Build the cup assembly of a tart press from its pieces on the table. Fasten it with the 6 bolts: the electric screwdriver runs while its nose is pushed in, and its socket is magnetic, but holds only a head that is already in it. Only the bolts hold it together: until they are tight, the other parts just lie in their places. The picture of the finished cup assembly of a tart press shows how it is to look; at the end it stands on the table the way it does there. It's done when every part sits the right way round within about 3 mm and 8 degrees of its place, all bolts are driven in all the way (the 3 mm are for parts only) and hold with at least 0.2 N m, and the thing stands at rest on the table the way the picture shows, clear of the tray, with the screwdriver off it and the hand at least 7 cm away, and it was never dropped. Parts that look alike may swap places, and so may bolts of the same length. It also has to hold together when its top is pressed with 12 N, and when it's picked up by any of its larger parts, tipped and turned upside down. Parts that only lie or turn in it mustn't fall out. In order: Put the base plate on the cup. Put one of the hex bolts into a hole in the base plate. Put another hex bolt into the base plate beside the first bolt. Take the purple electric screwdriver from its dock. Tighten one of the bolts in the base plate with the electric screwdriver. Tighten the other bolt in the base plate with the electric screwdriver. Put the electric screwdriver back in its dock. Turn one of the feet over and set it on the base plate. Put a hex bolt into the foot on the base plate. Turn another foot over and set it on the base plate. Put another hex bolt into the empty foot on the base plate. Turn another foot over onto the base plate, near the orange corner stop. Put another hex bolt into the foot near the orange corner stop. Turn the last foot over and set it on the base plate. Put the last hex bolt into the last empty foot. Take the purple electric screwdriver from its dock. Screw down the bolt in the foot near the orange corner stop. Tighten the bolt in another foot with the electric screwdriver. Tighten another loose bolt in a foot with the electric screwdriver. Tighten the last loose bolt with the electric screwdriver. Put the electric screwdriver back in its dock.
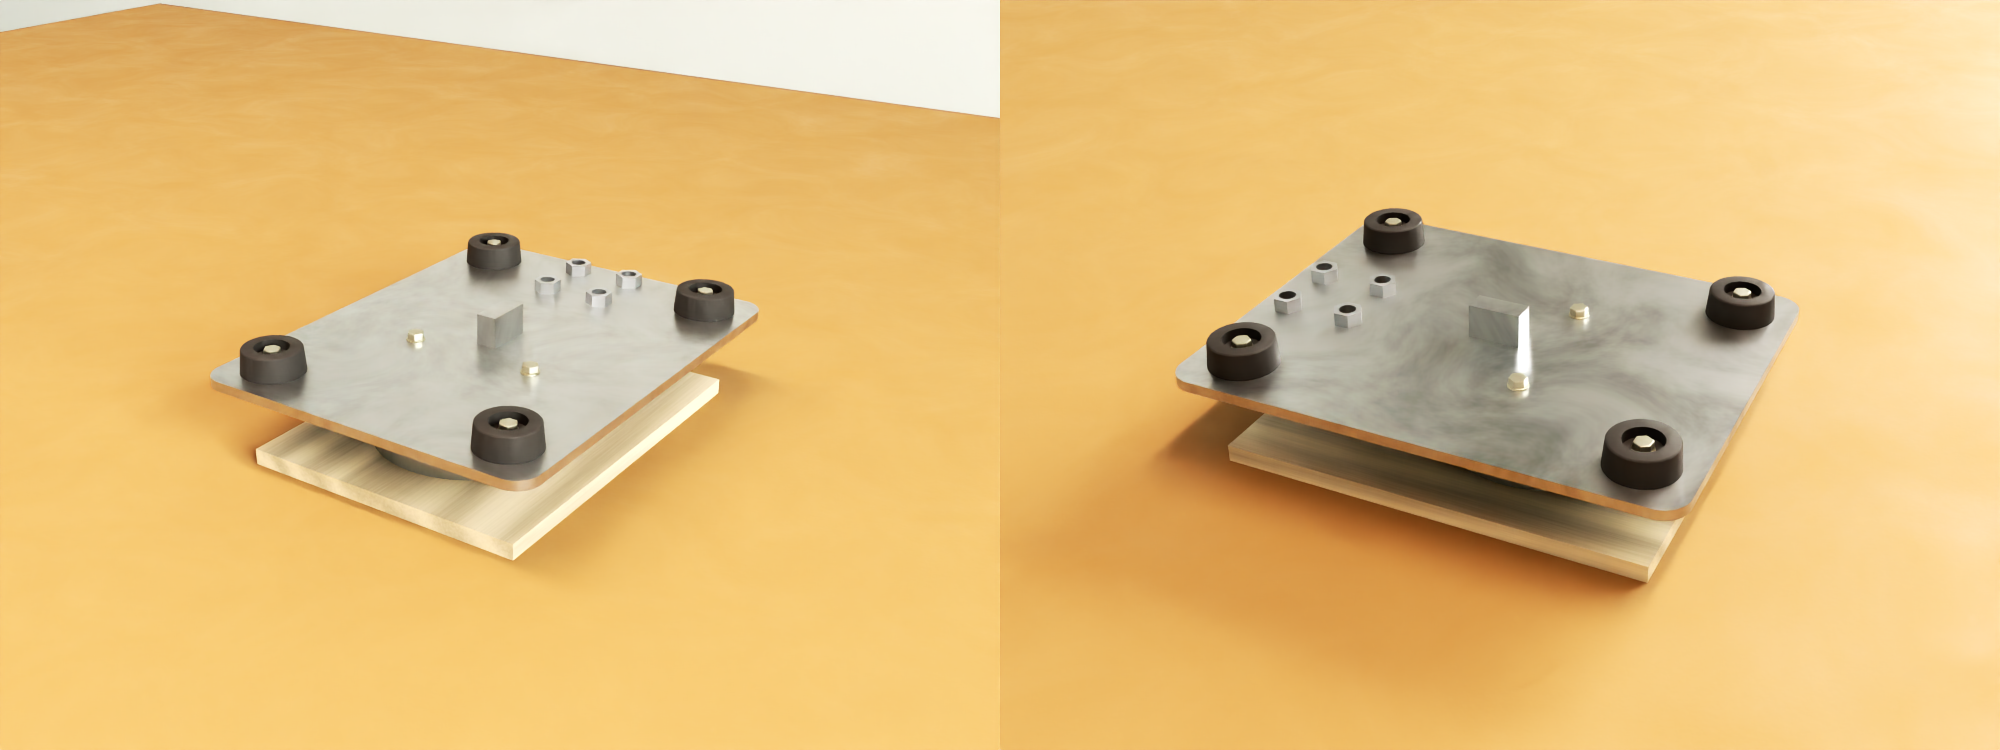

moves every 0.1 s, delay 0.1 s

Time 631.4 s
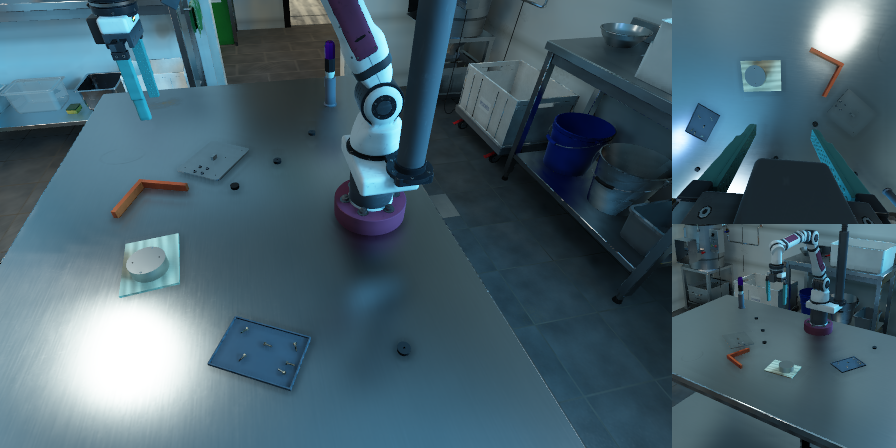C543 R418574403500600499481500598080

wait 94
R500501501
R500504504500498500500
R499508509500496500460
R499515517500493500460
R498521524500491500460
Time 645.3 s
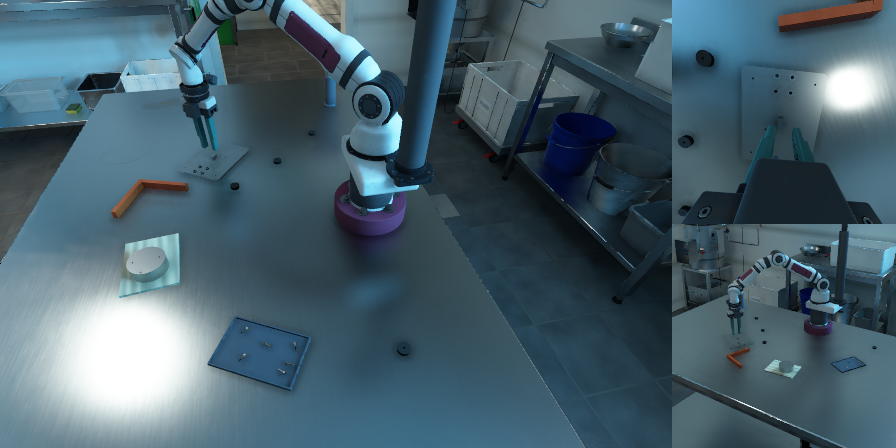C543 R411639475501600499407501536024

R502506498
R502511497
R503514497
R502513497500501500500
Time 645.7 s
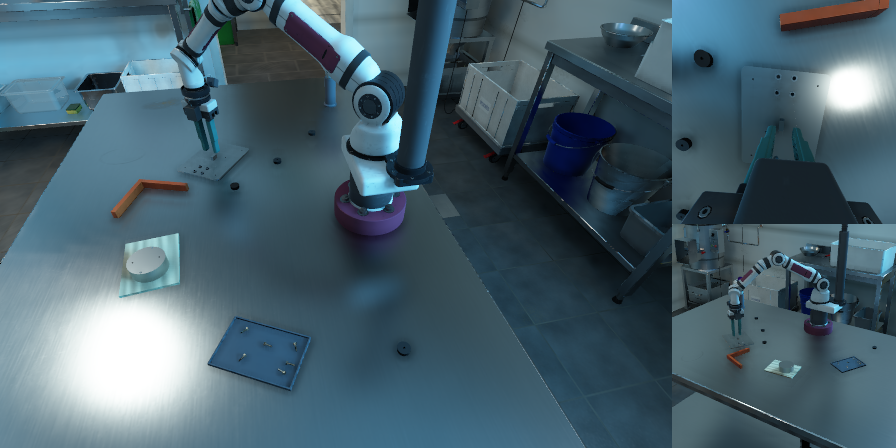C543 R411641474501600499407501536024

R501511498
R500508499
R500505500
hold
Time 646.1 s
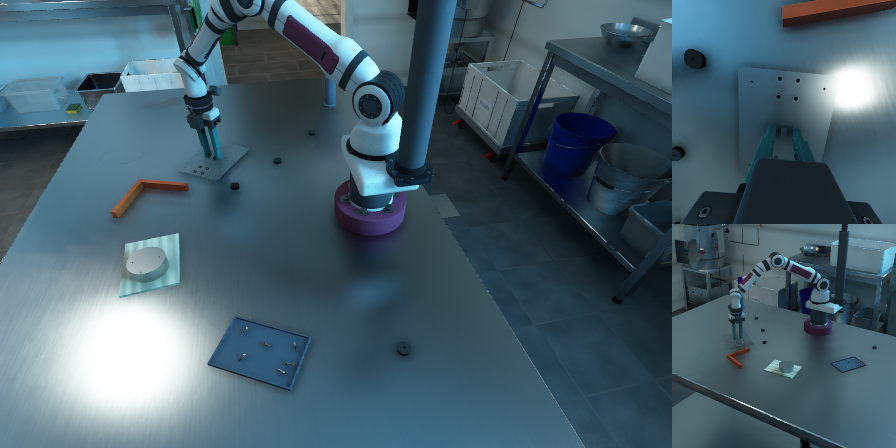C543 R412646473501600499407501537024

hold
R500500500500500500476
hold
hold
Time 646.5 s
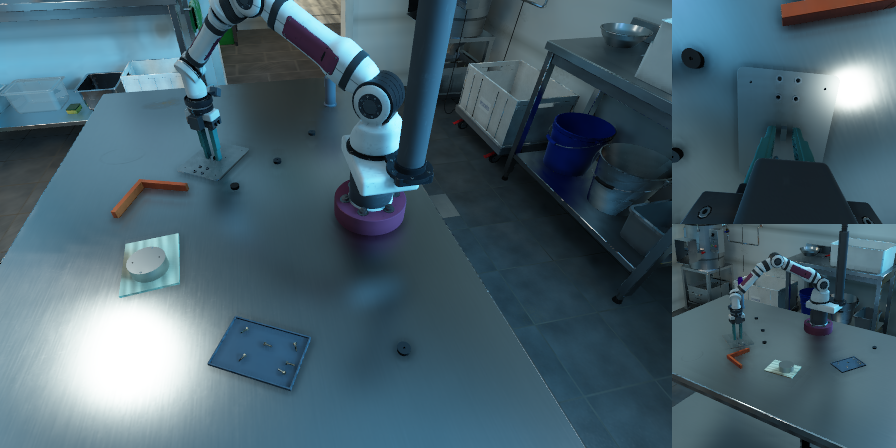C543 R412647473501600499407501537020

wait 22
R500499500
R500496500
R500491499
R500485497500502500500
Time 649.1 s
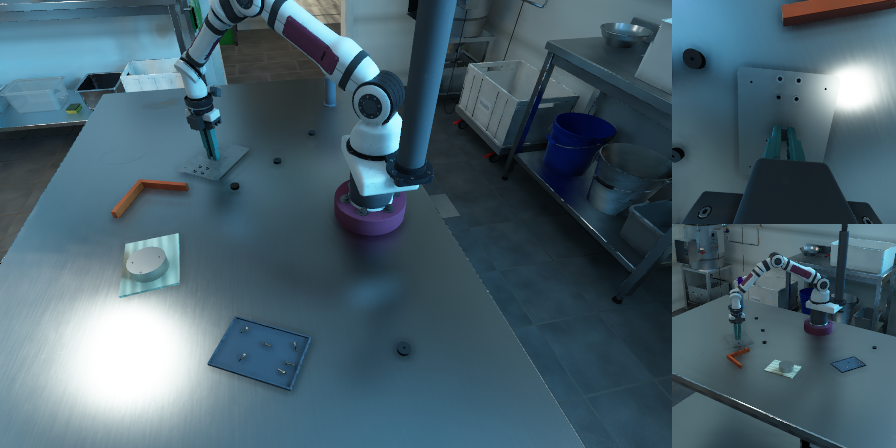C543 R412646473501600499407501537008

R501481493500506500500
R502481488500511500500
R503485483500514500500
R504490479500517500500
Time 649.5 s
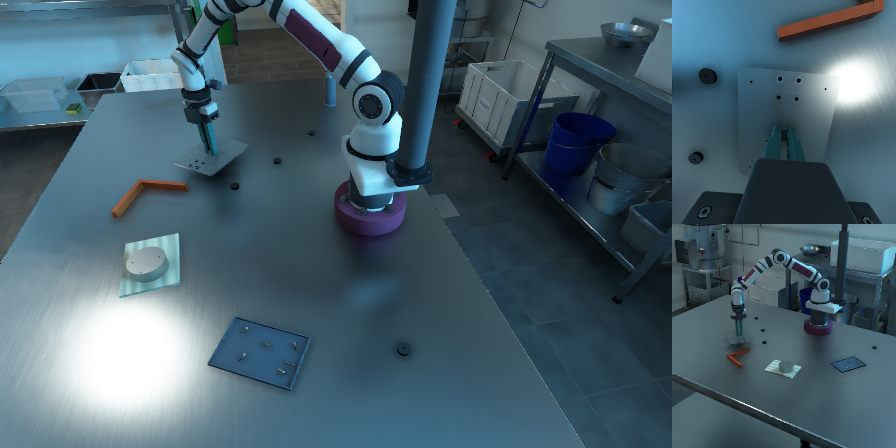C543 R413640469500600500412501547008

R505492477500519500500
R505493475500519499500
R505493476500519499500
R506495476499520500500
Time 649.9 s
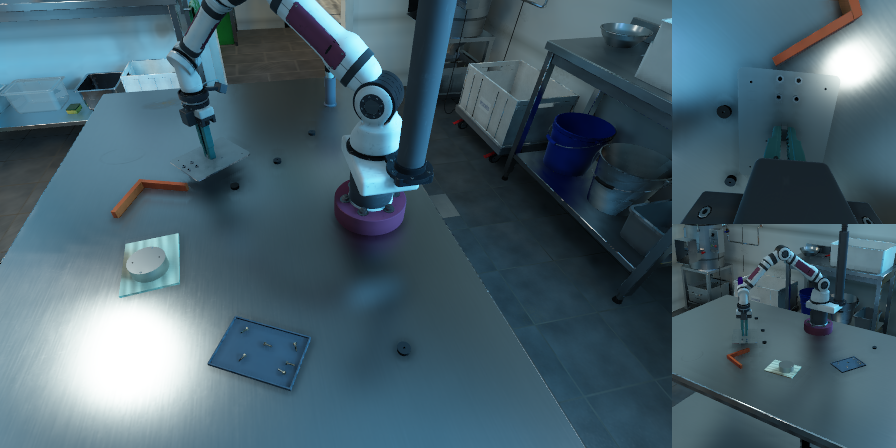C543 R415637460500600500428500569008

R505495475499520500500
R506495474500520499500
R505494474500519500500
R505494475499519500500
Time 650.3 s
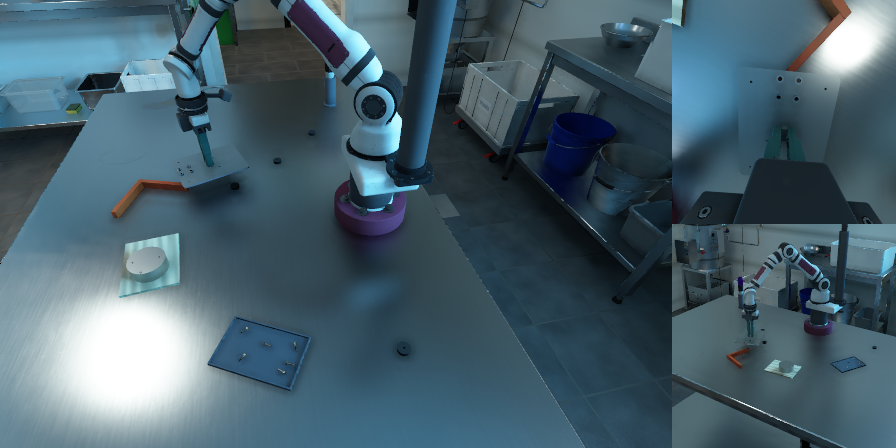C543 R417636450500600500451500587008

R505495475499520500500
R505496474500520499500
R505496474500519500500
R505496475499519500500
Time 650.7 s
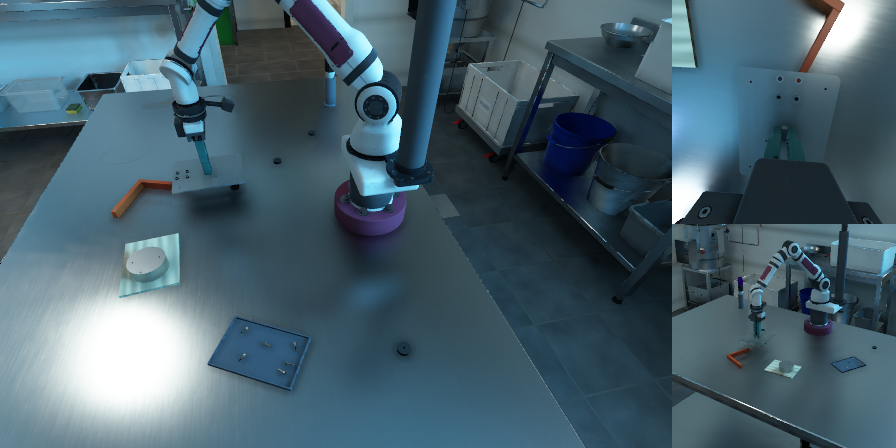C543 R419635439500600500478500598008

R505496475499520500500
R506497474499520499500
R506497474500519500500
R504497476500519500500
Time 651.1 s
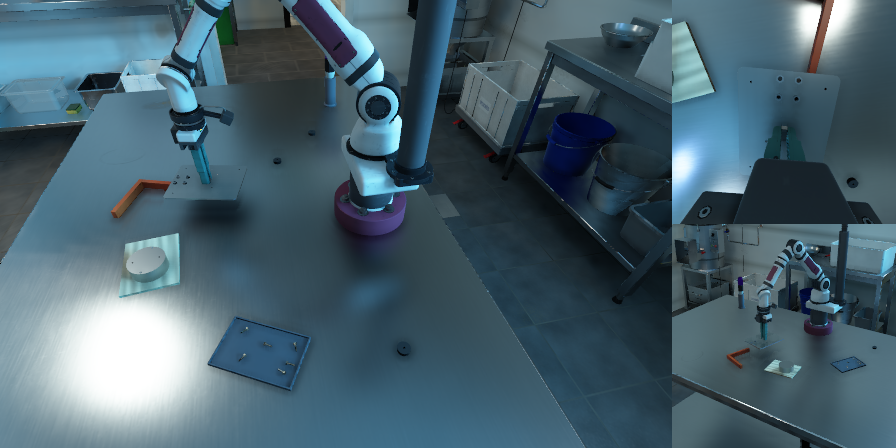C543 R422634428500600500507500600008

R504497477499519500500
R504497476499520500500
R505497475499520500500
R505497475499520499500
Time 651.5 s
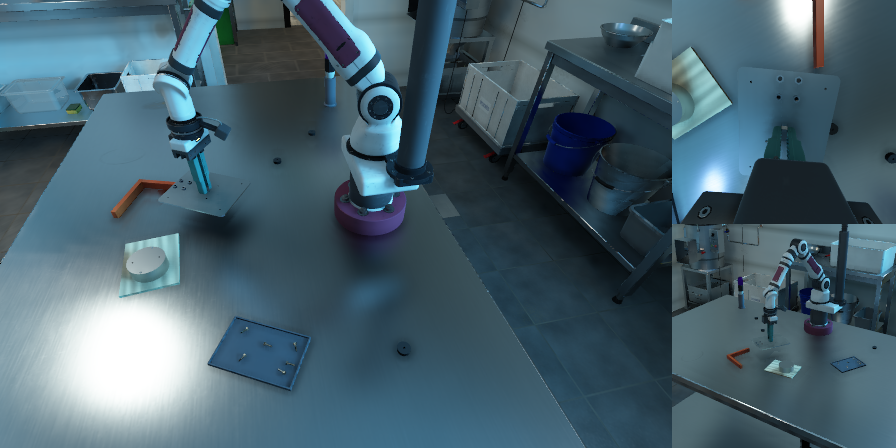C543 R423633418499600500536500593008

R505497475499519500500
R505498476500519500500
R505499476500520500500
R505498476499520500500
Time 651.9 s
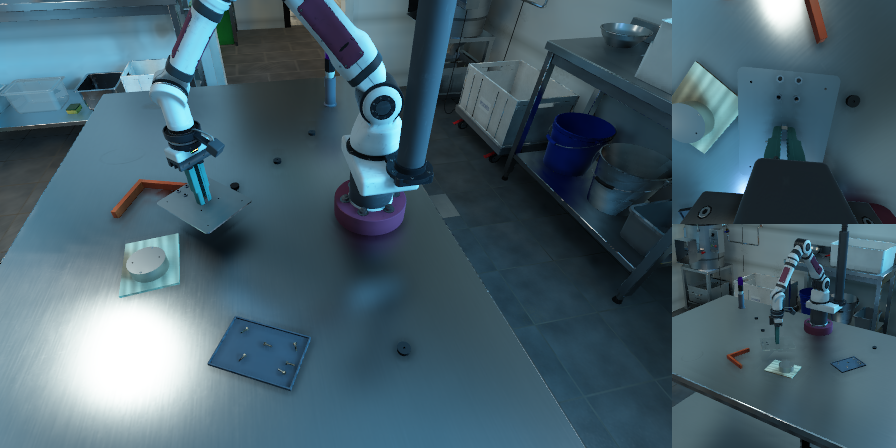C543 R426633408499600501561500579008

R505498475499519500500
R505499475499519500500
R505500475499520500500
R505500476499520500500
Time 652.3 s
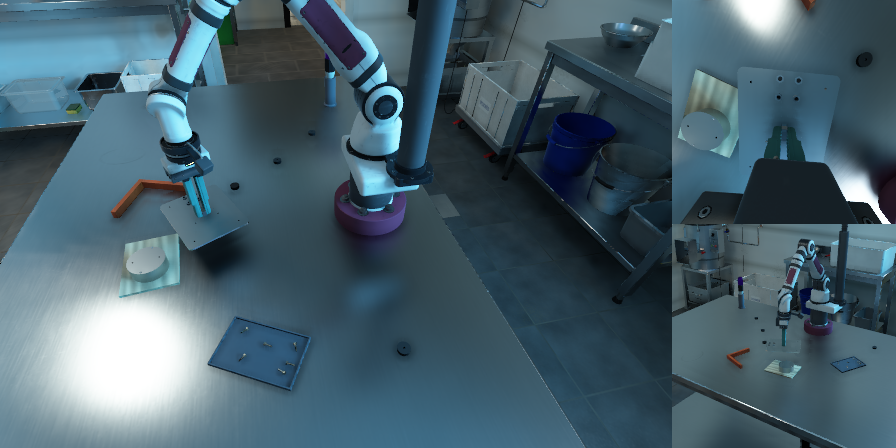C543 R428634398499600500581501559008

R504500476500519499500
R504500479500516499500
R504500483499513500500
R503500489499509501500
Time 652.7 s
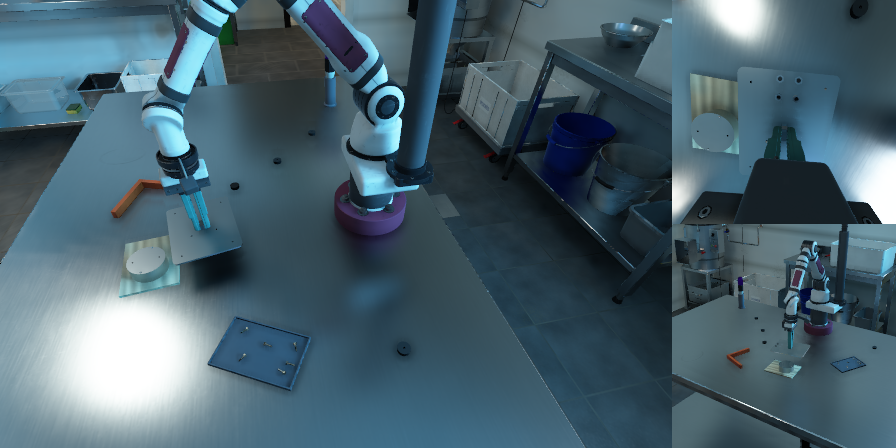C543 R430634389500600501593500536008

R501499493500505500500
R500498497500502500500
hold
hold
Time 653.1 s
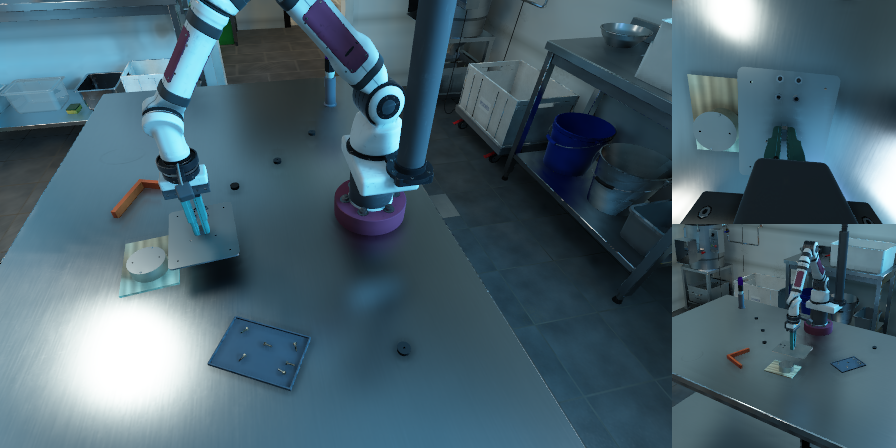C543 R430635386499600500596501529008

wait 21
R499498500
R495498498
R488498496
R479498493
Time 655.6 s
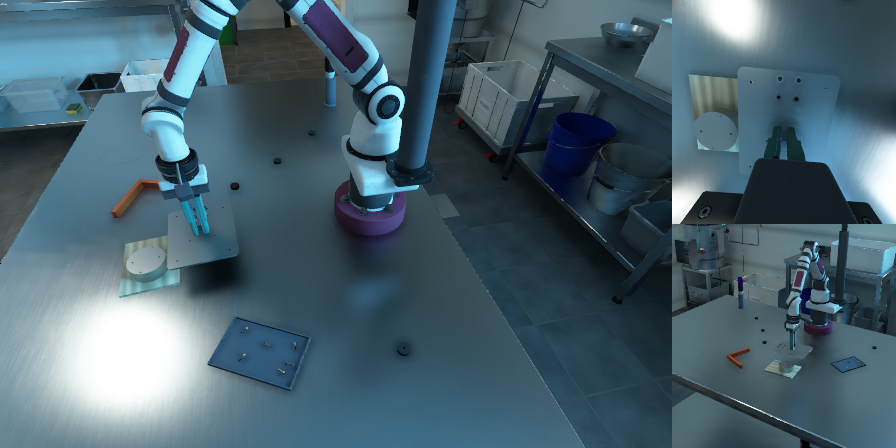C543 R430635386499600500596501529008

R472498491
R467499489
R465500488
R465499487
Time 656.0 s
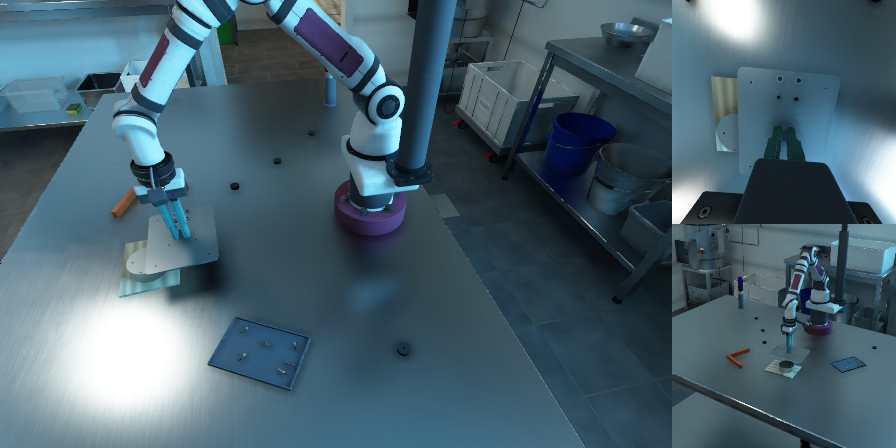C543 R419635382500600501596500529008

R468499488
R473501490
R480503493
R489504496
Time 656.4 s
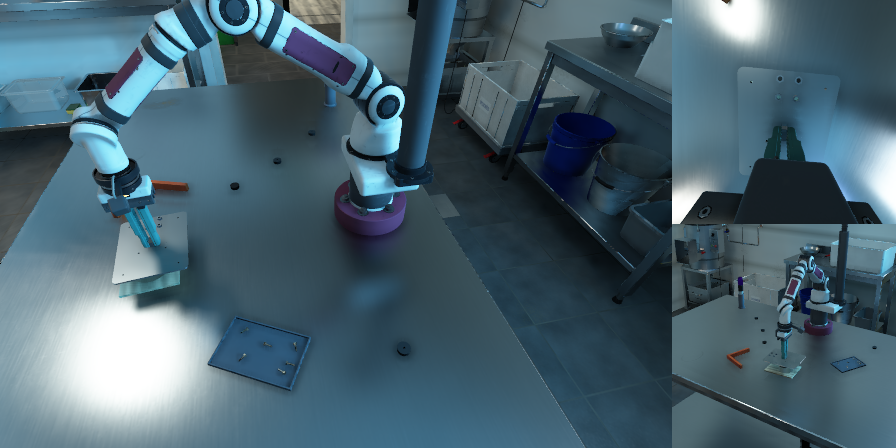C543 R406635377500600501596500529008

R496505498
R499504499
R500502500
R500501500
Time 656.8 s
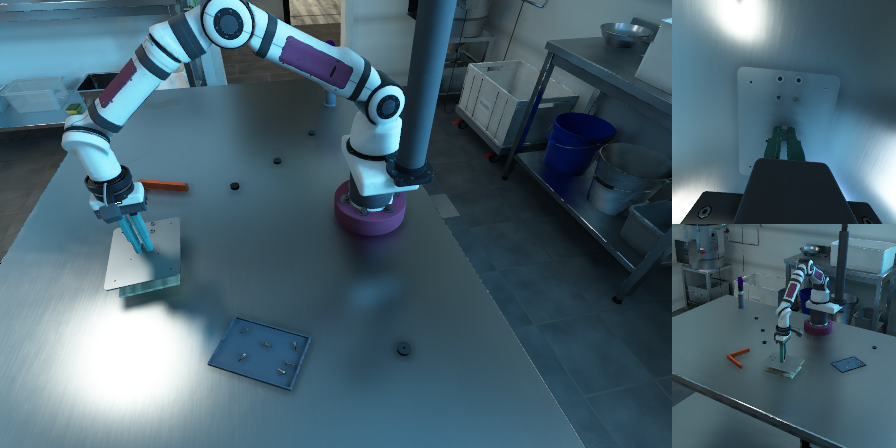C543 R403638376499600500596501529008

R500501500
hold
R500499500
R499500500
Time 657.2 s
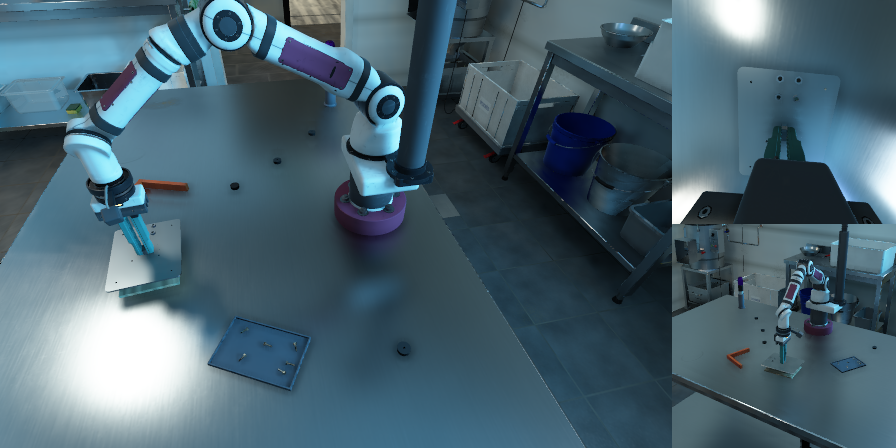C543 R403639376499600500596501529008

hold
hold
R500499500500500500500
hold
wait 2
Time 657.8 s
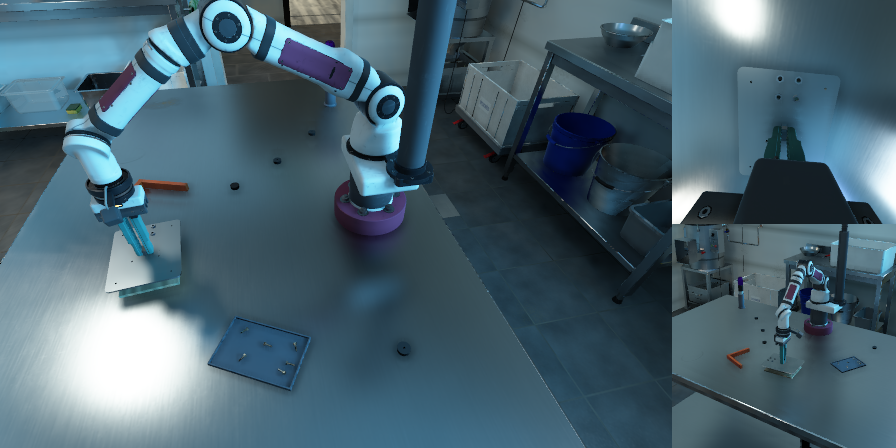C543 R403639376499600500596501529008

R500499500500499500508
R500498500
R500498500500499500500
R500498500500498500500
R500498500500497500500
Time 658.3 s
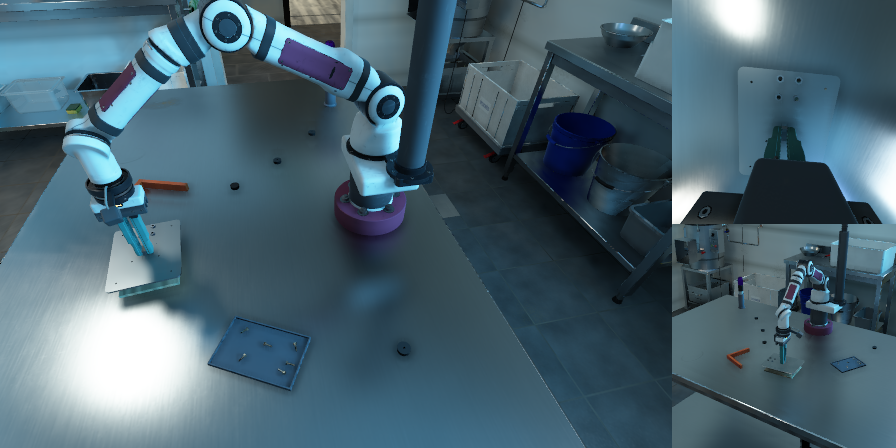C543 R403639376499600500595501530008

R500498500500497500500
R500498501500499500500
R500498501500502500500
R500498501500505500500
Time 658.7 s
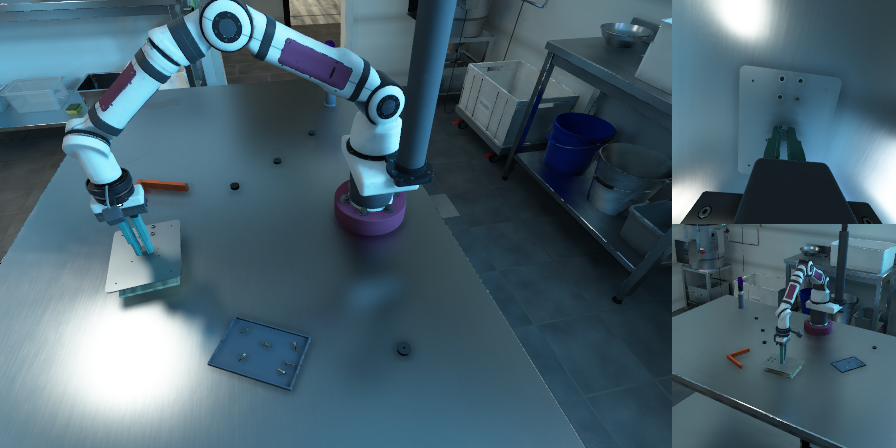C543 R403639376499600500594501533008

R500499500501506500500
R500499500501505500500
hold
R500499500499500500500
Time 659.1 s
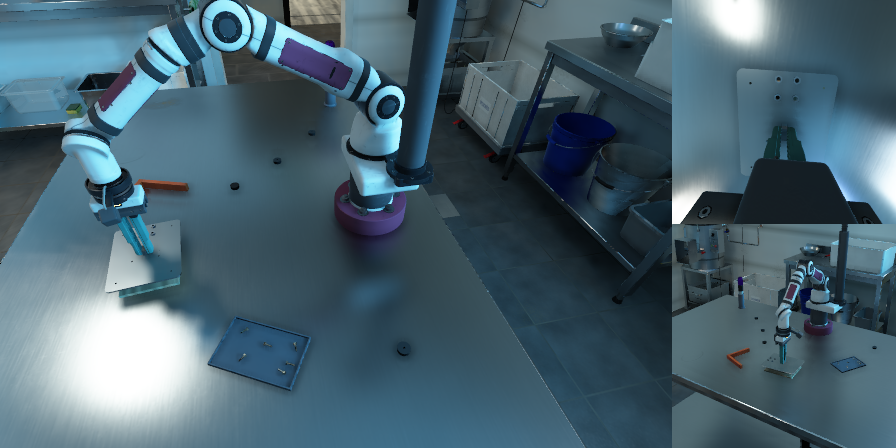C543 R403639376499600501597500526008

R500499500499497500500
R501499500500496500500
hold
hold
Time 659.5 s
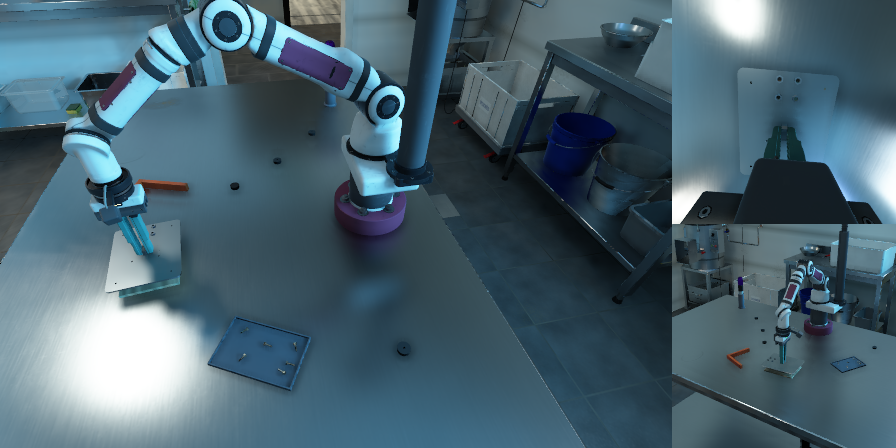C543 R403639376499600500596501529008

hold
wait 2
R500502500500500499516
hold
R501501500500500500500
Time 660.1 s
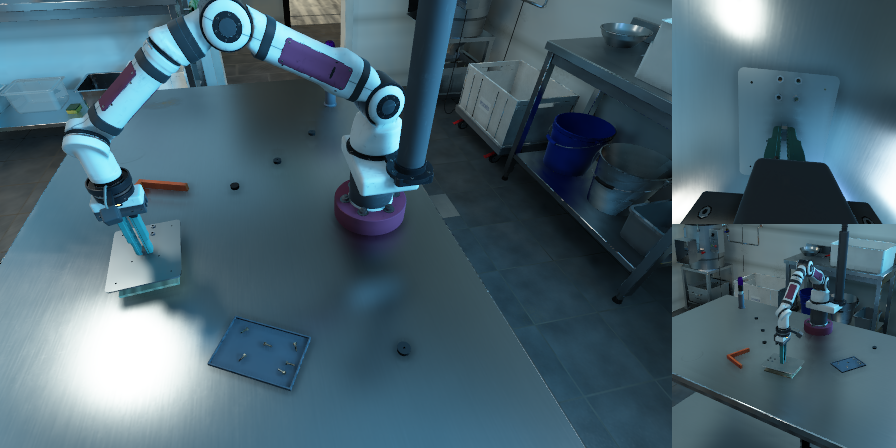C543 R403639376500600500596500529013

R501500500
R500499500
R499495500
R499491500
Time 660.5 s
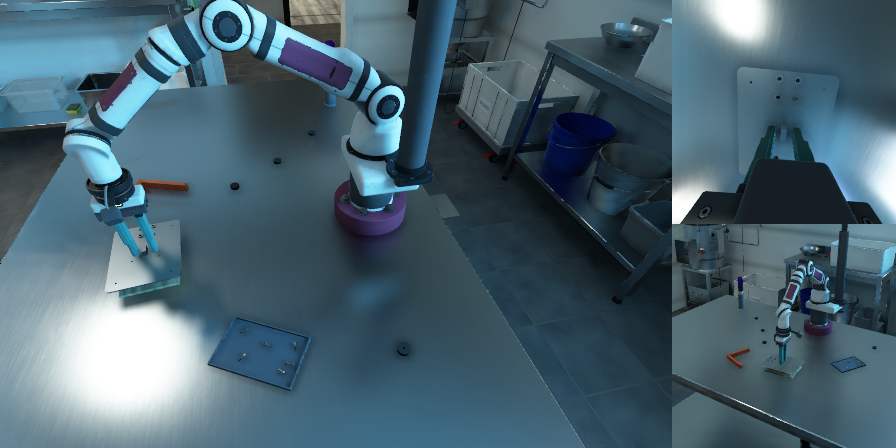C543 R403639376499600500596500529024

R500486499
R500484499
R500486500
R500490501
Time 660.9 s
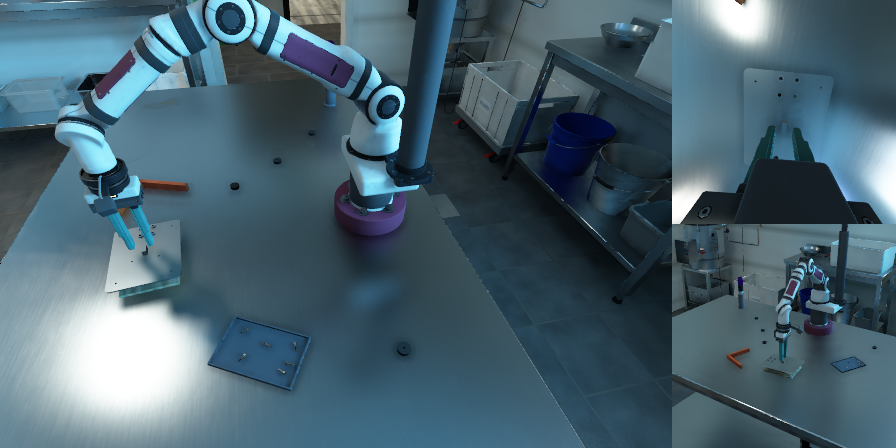C543 R403633376499600500596501529024

hold
hold
hold
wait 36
R502500498500499500500
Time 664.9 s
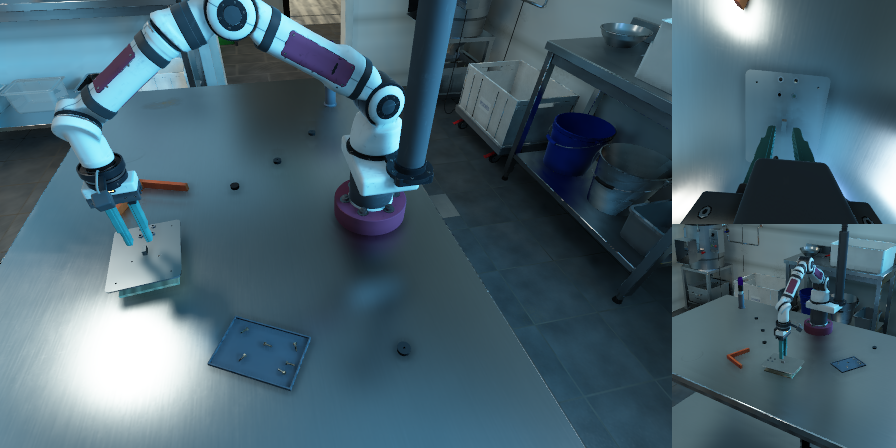C543 R403632376499600500596501529024

R505500495500497500500
R512501490500494500492
R521502483500490500500
R529502477500486500500
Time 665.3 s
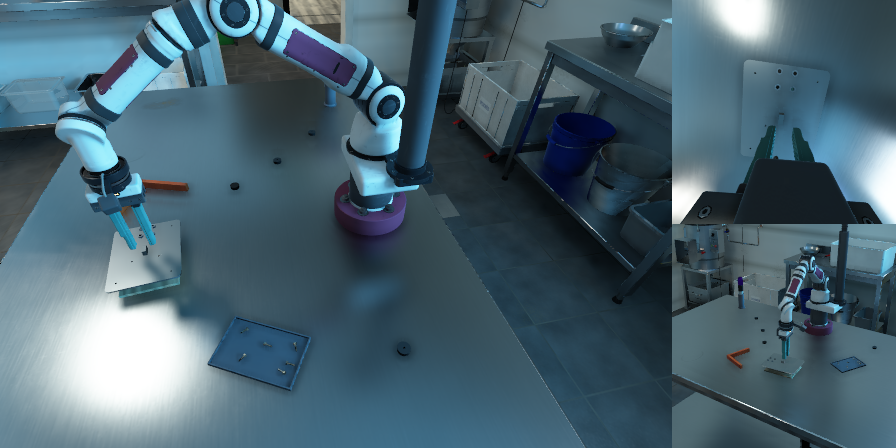C543 R407632373499600500594501535018

R536502472500483500500
R540502468500482499500
R542502466500481499500
R542502466500480499500
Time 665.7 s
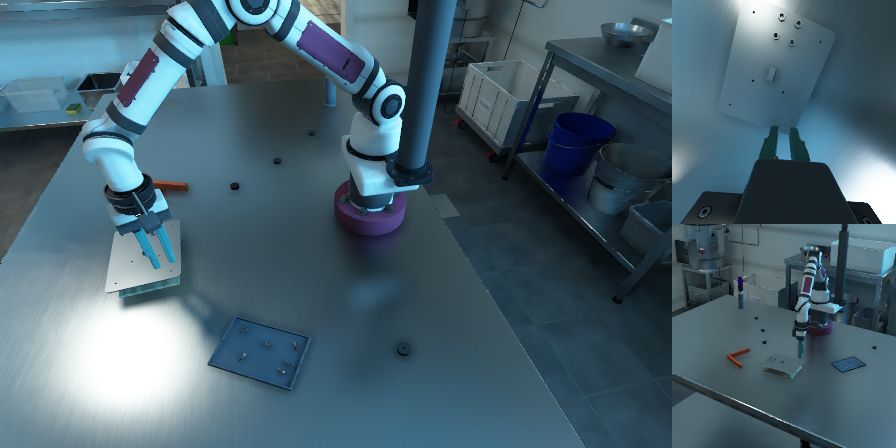C543 R422633361499600501582501557016

R542503465500480499500
R542504465499481499500
R541505466499481499500
R538505468499482499500
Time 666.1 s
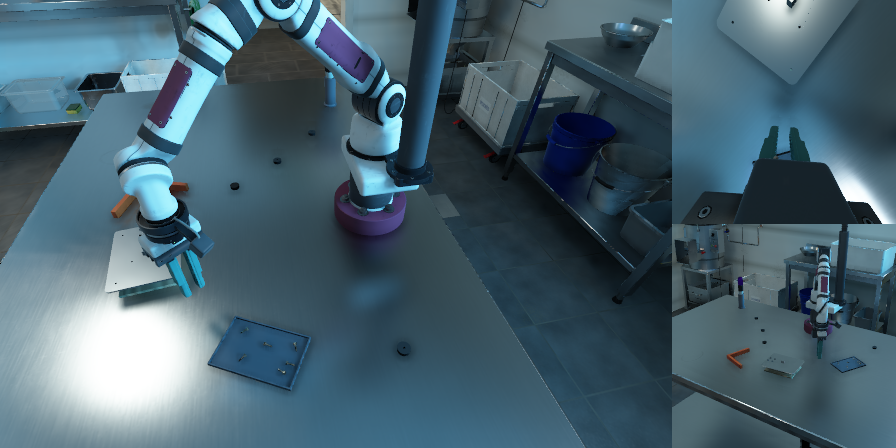C543 R439634347498600500563501577016

R534504472500483499500
R527503478500487499500
R519501484499491499500
R511500490499495499500
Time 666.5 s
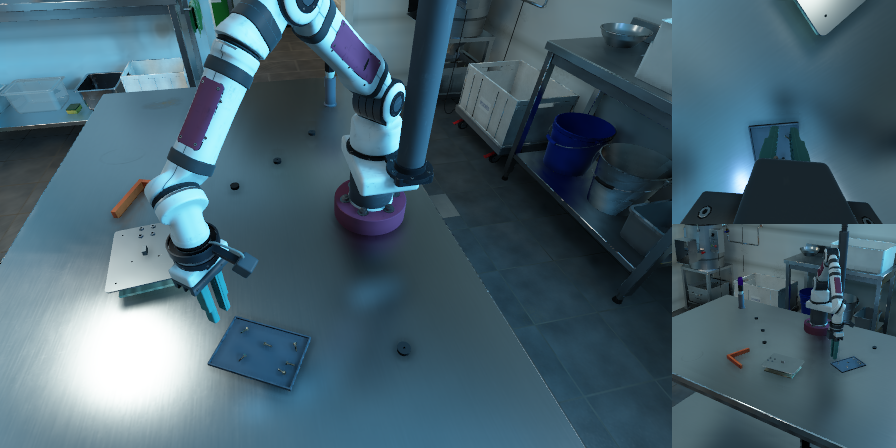C543 R452636337498600500545500589016

hold
R501501499
hold
R500500500
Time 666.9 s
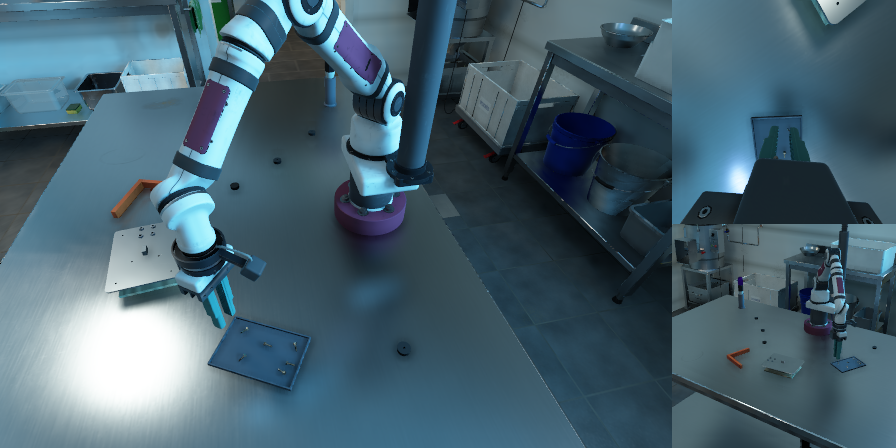C543 R454636335499600500543501590016

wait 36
R500500500500499500500
R501501499500497500500
R501501498500495500500
R502502497500491501500
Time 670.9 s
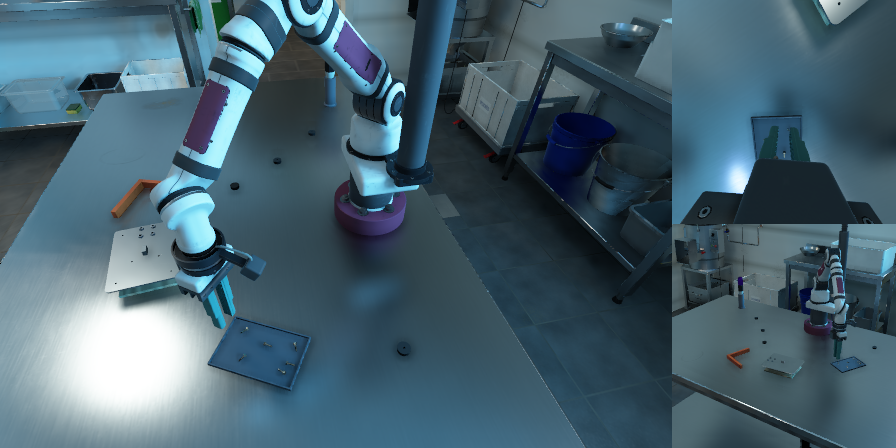C543 R454636335499600500541501591016

R503503496500487501500
R504504495500484501500
R504504495500482501500
R504504495500481501500
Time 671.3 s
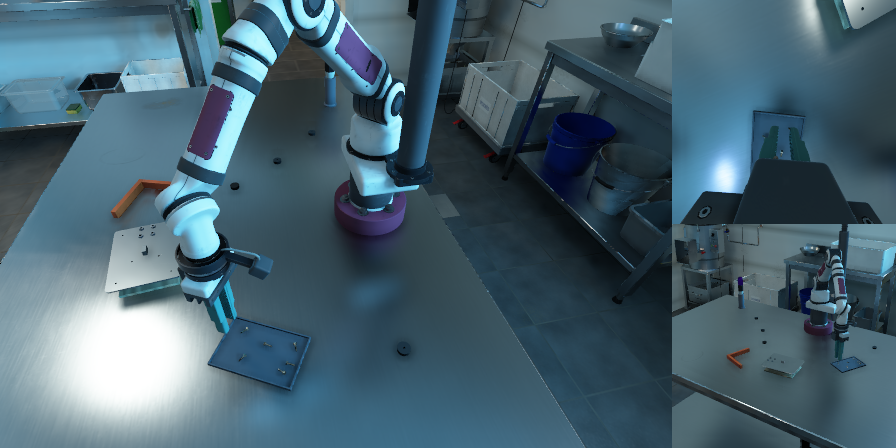C543 R455637333498600500525501597016

R505504494500481501500
R505504494500482501500
R505504494499482501500
R504504494499481501500
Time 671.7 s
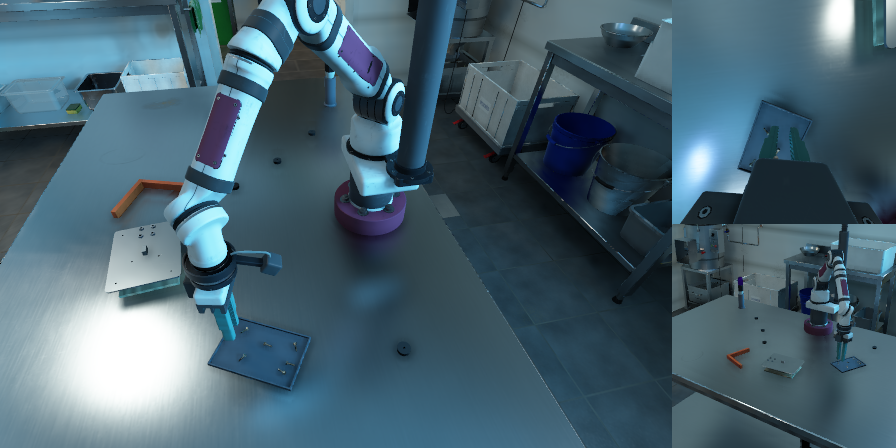C543 R457639331497600499498501600016

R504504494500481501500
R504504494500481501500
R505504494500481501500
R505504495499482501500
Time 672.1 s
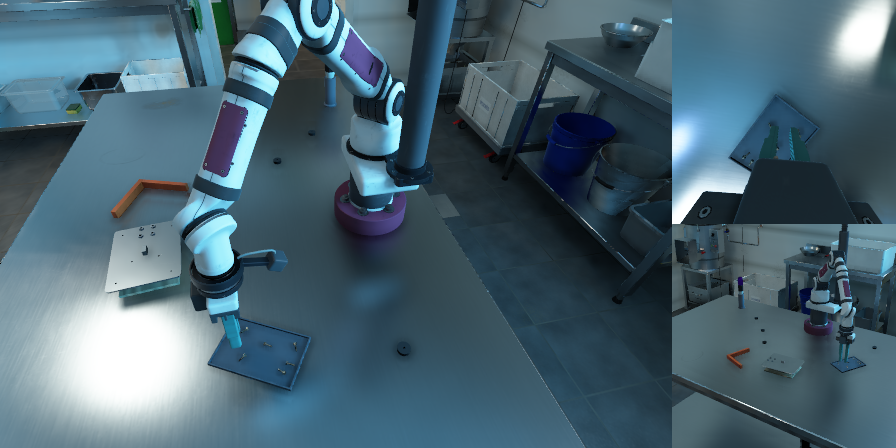C543 R458640328496600498471501596016

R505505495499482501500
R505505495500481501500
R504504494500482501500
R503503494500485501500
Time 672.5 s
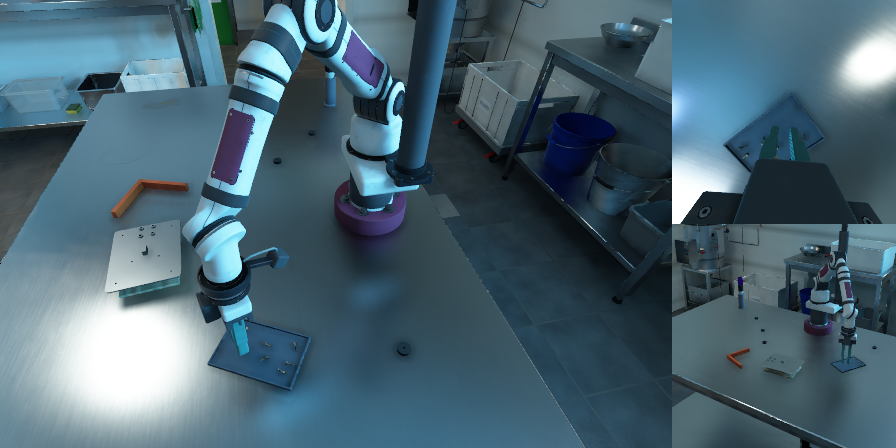C543 R460642326495600496447501585016

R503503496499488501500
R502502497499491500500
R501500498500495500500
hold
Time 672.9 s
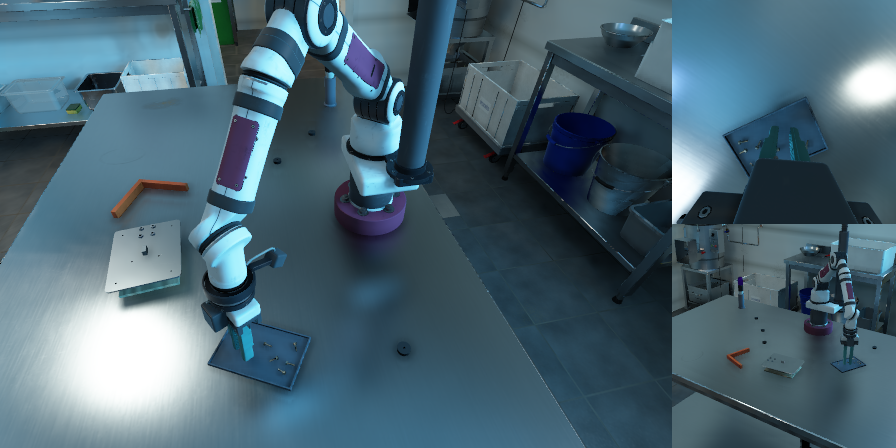C543 R462644324495600494432501573016

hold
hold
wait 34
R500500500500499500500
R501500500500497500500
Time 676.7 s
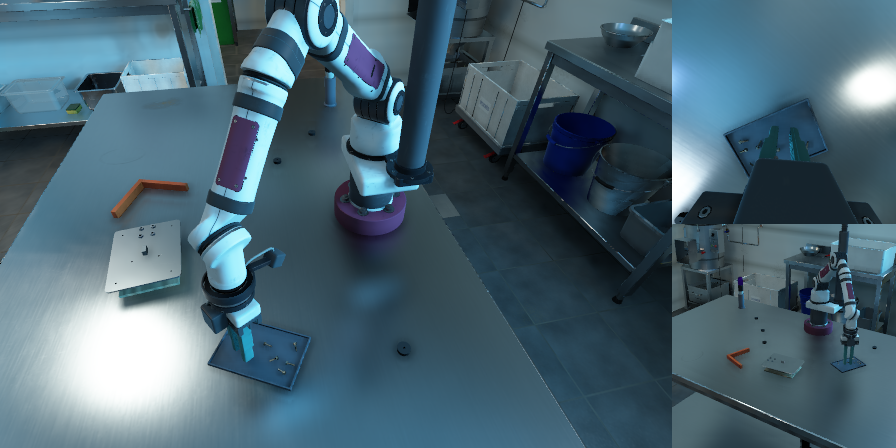C543 R462644324495600495431500572016

R501499500500494500500
R502497500500490500500
R502496501500486500500
R502496502501484500500
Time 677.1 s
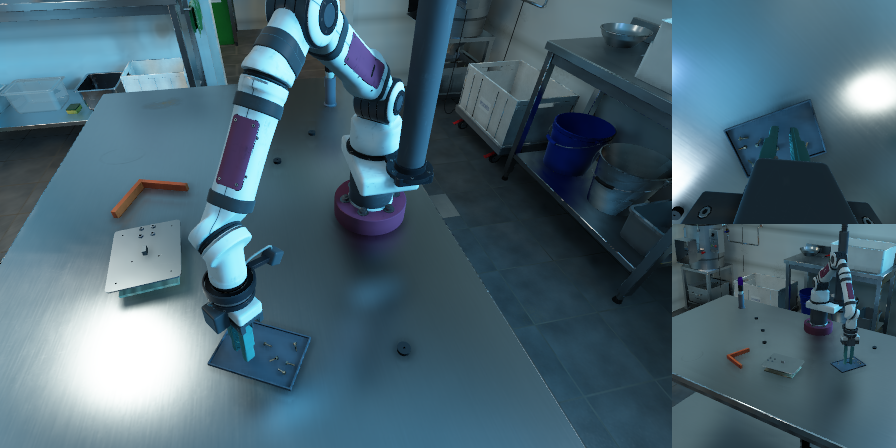C543 R462643324496600494425500566016

R502497502501482500500
R502497502501481500500
R503497502500481500500
R503497502500481499500
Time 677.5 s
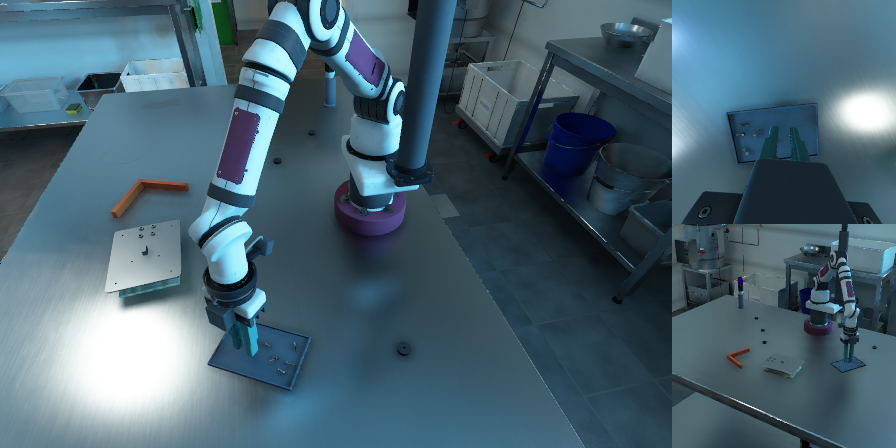C543 R463642325497600494411500545016

R502498502501481499500
R502498501501481500500
R503498501500481500500
R503499502500481500500
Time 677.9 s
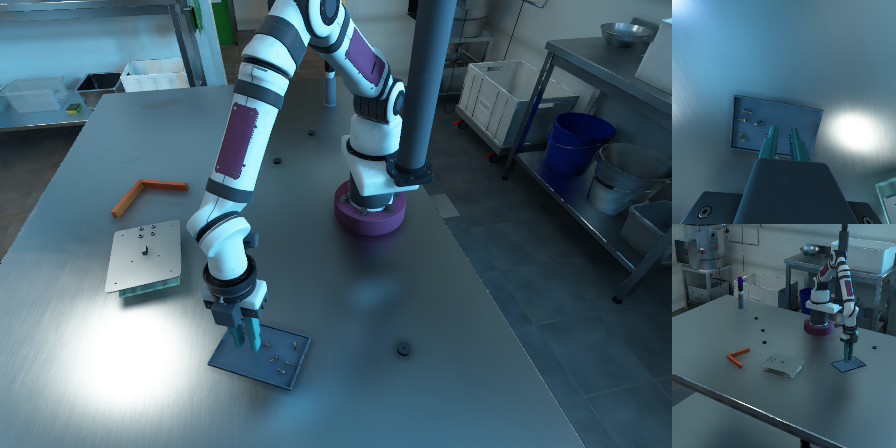C543 R464641325499600495402500519016

R503499502500481500500
R503499502500481500500
R503499501500481500500
R502500501501481500500
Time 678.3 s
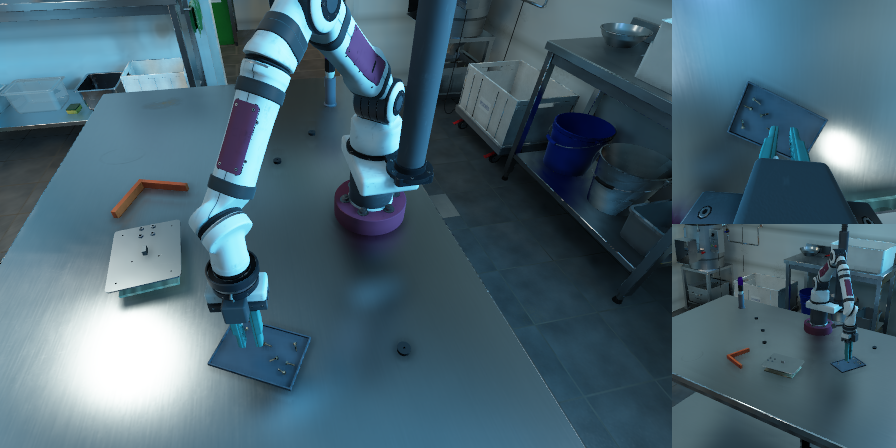C543 R465640326501600494400500491016

R502500502501481500500
R503500502500481499500
R503501502500481499500
R503501502500481500500
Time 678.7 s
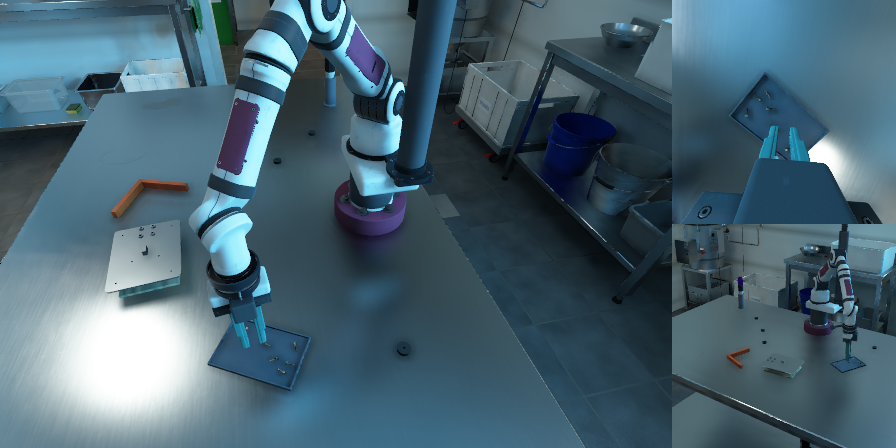C543 R466640327503600495407501464016

R502501502500481500500
R502501502500481500500
R502502502500481500500
R503502502500480499500
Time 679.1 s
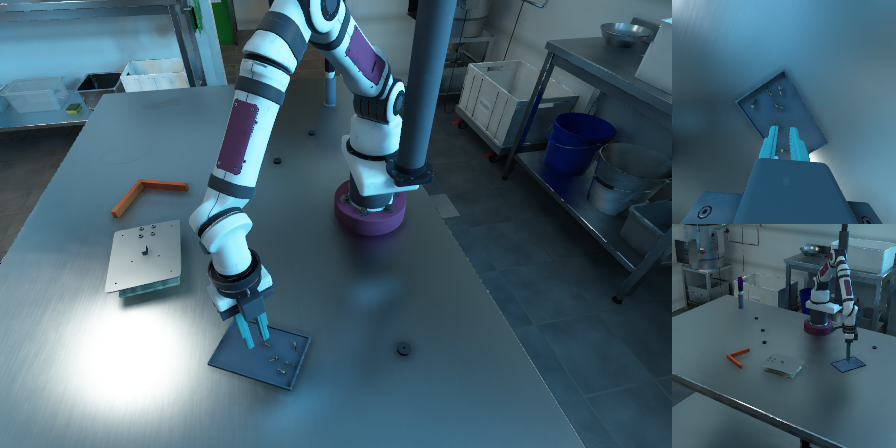C543 R468640327504600496420501440016

R503503502499481499500
R503503503499481500500
R502503503500481500500
R502503501500481500500
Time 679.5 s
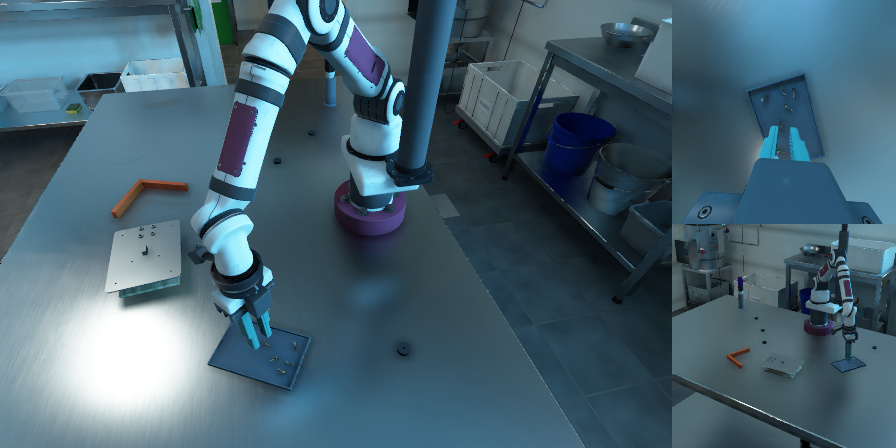C543 R469642328506600497440501420016

R502504501500482499500
R502504501499484499500
R502503501499488500500
R502502500500492500500
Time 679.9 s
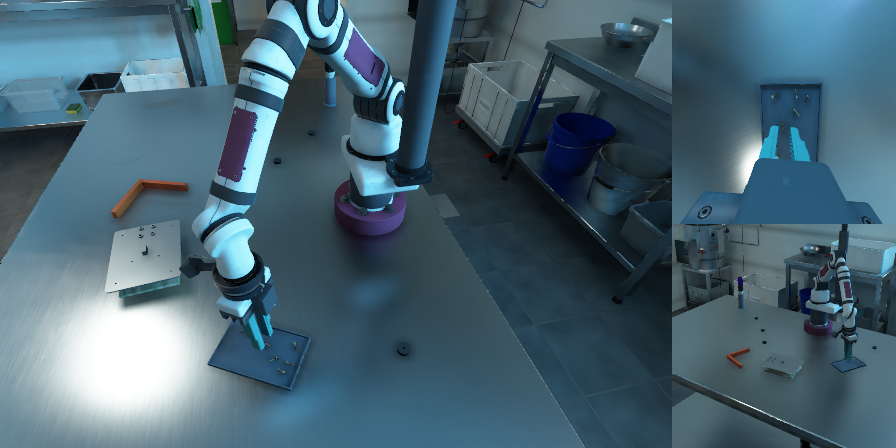C543 R470643329507600498462501407016

R501501500500495500500
hold
hold
hold
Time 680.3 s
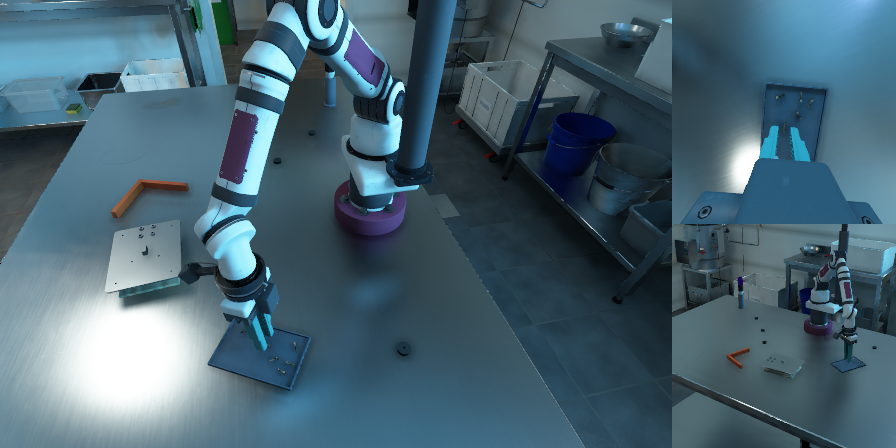C543 R470644329507600499470501404016

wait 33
R500501500
R499502500
R498503501
R497504501500501500500
